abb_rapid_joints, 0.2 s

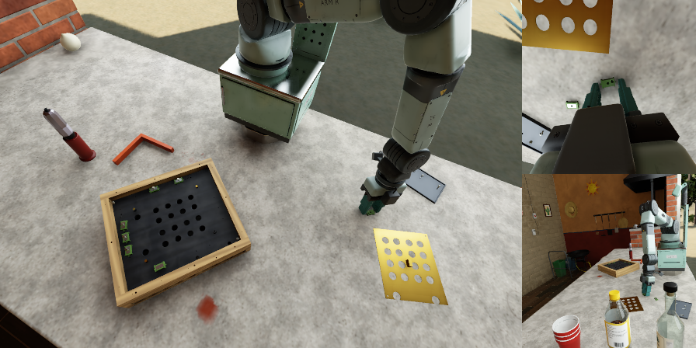R joints -63 60 11 105 -66 17 96, 169 430 14, 14 11 -98, 60 -80 0, 34. Camera 604 231 644, -51 -19 -84, -44 89 6
MoveAbsJ [-63.3,59.9,11.5,104.9,-66.3,16.8,96.3], vmax, fine, tool0;
g_MoveTo 34.1;

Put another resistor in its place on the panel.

g_MoveTo 30.1;
